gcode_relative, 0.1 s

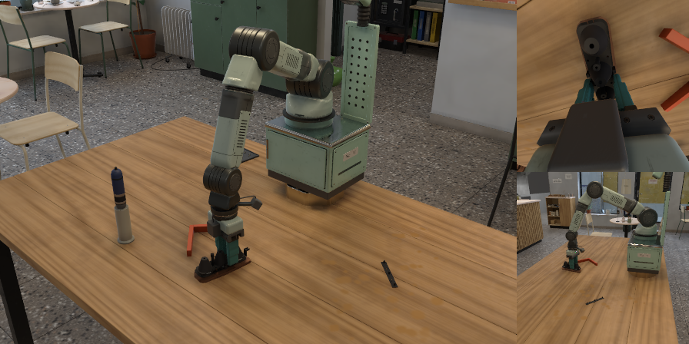R 475 87 35, -1 2 -100, -18 -98 -1, 38. Camera 1294 986 883, -65 -62 -45, -69 73 -1

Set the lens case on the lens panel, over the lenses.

G91 G1 X-0.2 Y-0.2 Z-1.1 A0.0 B0.0 C0.0 S34.2
